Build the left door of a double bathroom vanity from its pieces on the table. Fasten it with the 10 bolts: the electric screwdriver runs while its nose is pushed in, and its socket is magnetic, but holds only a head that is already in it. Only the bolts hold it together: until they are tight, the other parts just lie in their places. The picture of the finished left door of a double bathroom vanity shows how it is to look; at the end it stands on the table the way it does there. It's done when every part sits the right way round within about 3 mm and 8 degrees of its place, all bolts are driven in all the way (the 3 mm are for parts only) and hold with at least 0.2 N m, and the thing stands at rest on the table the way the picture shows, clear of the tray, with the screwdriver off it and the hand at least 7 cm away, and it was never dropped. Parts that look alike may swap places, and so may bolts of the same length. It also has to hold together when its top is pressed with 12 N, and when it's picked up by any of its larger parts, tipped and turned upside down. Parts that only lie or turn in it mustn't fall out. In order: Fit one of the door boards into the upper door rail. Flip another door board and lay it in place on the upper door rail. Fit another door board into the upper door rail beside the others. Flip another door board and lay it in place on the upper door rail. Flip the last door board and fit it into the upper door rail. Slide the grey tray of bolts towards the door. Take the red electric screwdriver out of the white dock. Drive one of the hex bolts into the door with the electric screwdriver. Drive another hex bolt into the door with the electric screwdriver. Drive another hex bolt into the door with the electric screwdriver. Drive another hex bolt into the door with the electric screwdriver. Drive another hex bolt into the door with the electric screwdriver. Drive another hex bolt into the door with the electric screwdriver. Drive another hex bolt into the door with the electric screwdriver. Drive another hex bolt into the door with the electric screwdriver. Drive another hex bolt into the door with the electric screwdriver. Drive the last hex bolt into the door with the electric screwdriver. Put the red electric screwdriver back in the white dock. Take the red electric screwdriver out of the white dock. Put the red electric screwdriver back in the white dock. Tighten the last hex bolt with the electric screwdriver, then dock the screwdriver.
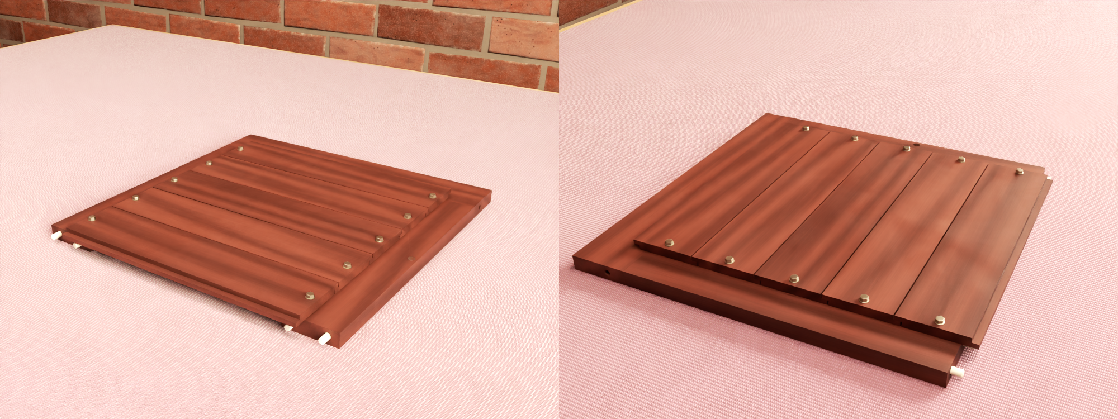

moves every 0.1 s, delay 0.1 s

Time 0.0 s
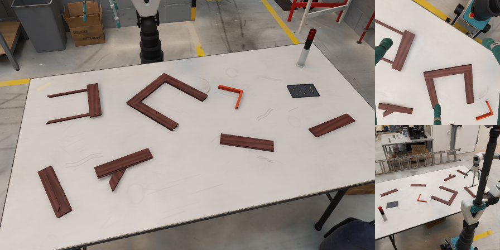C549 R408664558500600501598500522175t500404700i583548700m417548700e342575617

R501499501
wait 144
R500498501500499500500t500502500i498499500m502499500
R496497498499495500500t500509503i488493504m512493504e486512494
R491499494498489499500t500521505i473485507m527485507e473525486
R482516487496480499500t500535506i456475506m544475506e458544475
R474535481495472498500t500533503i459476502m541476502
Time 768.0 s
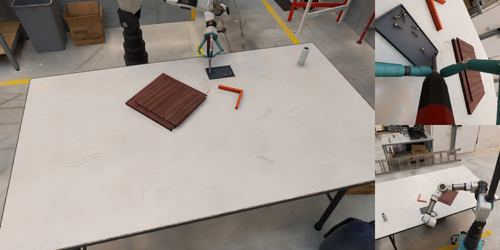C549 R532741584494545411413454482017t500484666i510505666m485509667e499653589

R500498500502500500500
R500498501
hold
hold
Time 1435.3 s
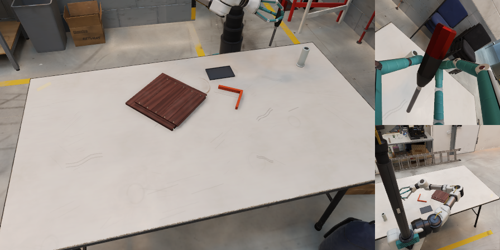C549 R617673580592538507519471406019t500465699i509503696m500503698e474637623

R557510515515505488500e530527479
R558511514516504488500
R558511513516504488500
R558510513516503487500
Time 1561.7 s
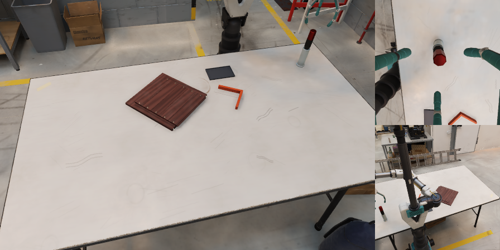C549 R666683592500600503474503404109t500439700i553531699m447530700e584624561

hold
hold
hold
hold
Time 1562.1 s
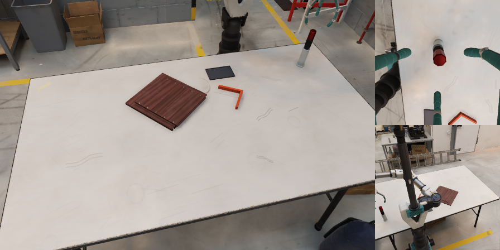C549 R666683592500600503474503404109t500439700i553531699m447530700e584624561

hold
hold
hold
hold
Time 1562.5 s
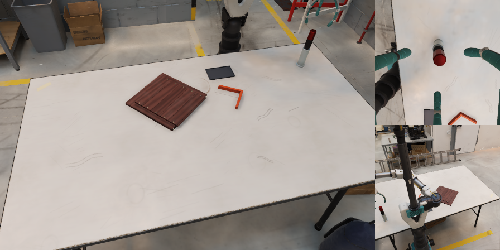C549 R666683592500600503474503404109t500439700i553531699m447530700e584624561

done
